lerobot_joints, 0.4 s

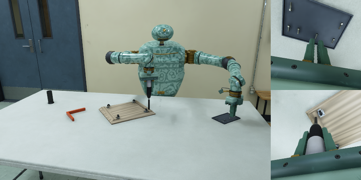R joints 114 26 -92 94 -119 112 17, 536 -92 164, 0 0 -100, 27 -96 0, 31. L joints 103 50 -101 65 -113 93 -155, 618 419 37, 1 0 -100, -62 79 -1, 9. Torso joints 197. Base. Camera 1825 -62 578, -95 -9 -30, -9 100 -2
{"right_j1.pos": 114.1, "right_j2.pos": 25.7, "right_j3.pos": -91.5, "right_j4.pos": 94.4, "right_j5.pos": -118.6, "right_j6.pos": 112.2, "right_j7.pos": 16.8, "right_grip.pos": 28, "left_j1.pos": 103.4, "left_j2.pos": 49.8, "left_j3.pos": -101.0, "left_j4.pos": 64.8, "left_j5.pos": -113.4, "left_j6.pos": 93.2, "left_j7.pos": -155.2, "left_grip.pos": 8, "t1.pos": 197.4, "forward.pos": 0.0, "left.pos": 0.0, "turn_left.pos": 0.0}

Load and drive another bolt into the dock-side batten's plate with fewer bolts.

{"right_j1.pos": 113.2, "right_j2.pos": 25.8, "right_j3.pos": -91.6, "right_j4.pos": 94.4, "right_j5.pos": -118.8, "right_j6.pos": 111.4, "right_j7.pos": 17.1, "right_grip.pos": 0, "left_j1.pos": 103.3, "left_j2.pos": 49.8, "left_j3.pos": -101.0, "left_j4.pos": 64.7, "left_j5.pos": -113.4, "left_j6.pos": 93.1, "left_j7.pos": -155.3, "left_grip.pos": 9, "t1.pos": 197.2, "forward.pos": 0.0, "left.pos": 0.0, "turn_left.pos": 0.0}
